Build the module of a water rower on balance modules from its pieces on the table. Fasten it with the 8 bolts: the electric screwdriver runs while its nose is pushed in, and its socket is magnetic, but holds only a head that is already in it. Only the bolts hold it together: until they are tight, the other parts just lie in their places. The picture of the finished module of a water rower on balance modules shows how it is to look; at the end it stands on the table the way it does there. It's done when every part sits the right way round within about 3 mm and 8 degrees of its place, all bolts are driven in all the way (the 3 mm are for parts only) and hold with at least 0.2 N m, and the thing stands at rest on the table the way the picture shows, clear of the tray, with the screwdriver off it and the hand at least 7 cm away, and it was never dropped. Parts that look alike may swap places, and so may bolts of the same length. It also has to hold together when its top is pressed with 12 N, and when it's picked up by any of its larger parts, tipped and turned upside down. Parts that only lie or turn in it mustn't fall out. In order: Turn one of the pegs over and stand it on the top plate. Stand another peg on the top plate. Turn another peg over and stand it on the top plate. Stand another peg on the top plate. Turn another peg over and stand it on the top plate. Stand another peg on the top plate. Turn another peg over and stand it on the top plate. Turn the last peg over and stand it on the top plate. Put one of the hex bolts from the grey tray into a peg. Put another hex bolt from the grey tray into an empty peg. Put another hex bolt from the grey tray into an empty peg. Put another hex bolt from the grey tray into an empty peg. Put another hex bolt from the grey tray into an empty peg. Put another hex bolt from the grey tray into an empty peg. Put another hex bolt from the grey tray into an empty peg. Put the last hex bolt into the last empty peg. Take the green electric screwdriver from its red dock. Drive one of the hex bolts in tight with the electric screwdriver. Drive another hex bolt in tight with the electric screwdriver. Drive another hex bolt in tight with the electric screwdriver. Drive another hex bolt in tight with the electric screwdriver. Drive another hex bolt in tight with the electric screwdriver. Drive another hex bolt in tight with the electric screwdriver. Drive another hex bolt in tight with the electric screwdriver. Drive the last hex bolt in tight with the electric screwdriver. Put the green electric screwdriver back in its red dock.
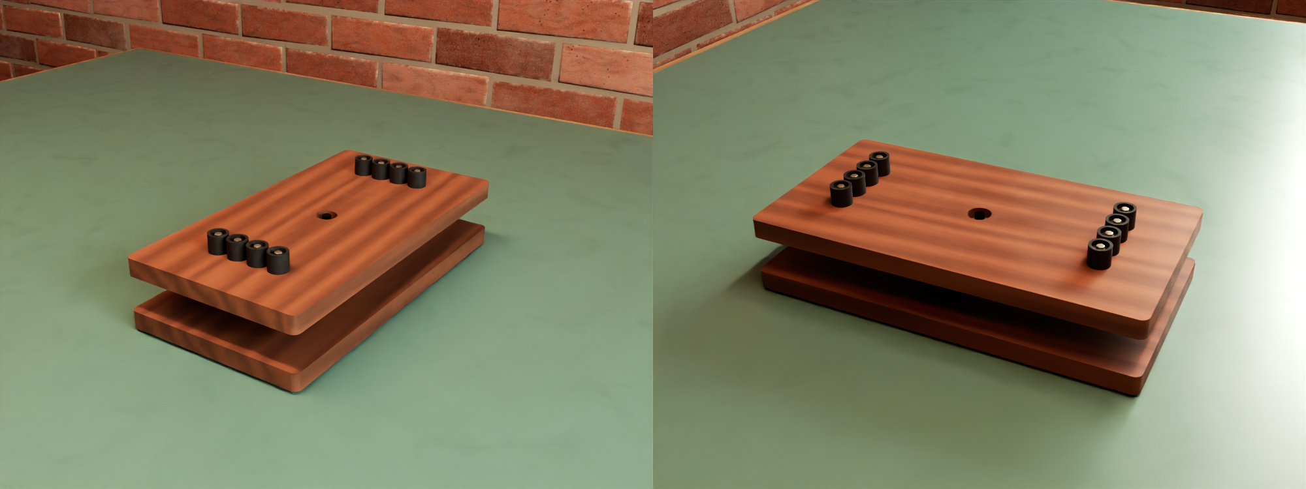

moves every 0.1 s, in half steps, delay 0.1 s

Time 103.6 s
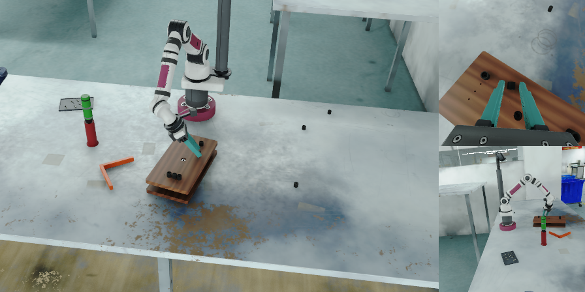C538 R494781595559580507516496401031

R502498502506500440500
R502500502506500450500
R502502502505500464500
R502502500505500476500
R502500502502500488500
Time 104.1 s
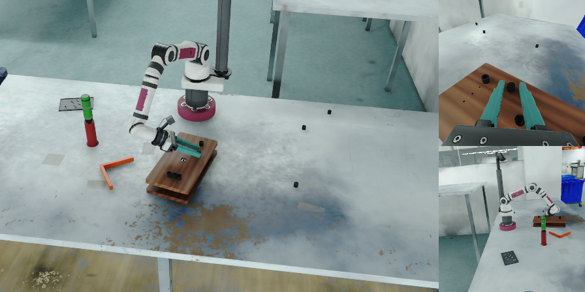C538 R494779595588547510514495401031

hold
hold
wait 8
R500502500
hold
R498504500500498500500
